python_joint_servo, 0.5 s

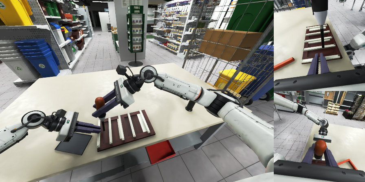R joints 67 33 -61 105 -80 57 -30, 445 68 217, 1 84 -53, 100 0 1, 36. L joints 53 51 -66 93 -69 59 -66, 469 108 38, 1 -75 -66, -100 -1 0, 8. Torso joints 295. Base. Head -16 38. Camera 153 -24 517, 76 -22 -61, -27 -96 0
right.servo_j([1.163, 0.584, -1.068, 1.834, -1.398, 0.992, -0.519])
right.gripper.move(0.036)
left.servo_j([0.921, 0.897, -1.146, 1.632, -1.213, 1.024, -1.149])
left.gripper.move(0.008)
torso.move(0.295)
base.move(0.000, 0.000, 0.000)
head.move(-0.278, 0.662)

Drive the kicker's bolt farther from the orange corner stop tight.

right.servo_j([1.073, 0.632, -1.099, 2.053, -1.517, 0.857, -0.380])
right.gripper.move(0.000)
left.servo_j([0.921, 0.895, -1.151, 1.629, -1.220, 1.024, -1.147])
left.gripper.move(0.009)
head.move(-0.276, 0.662)
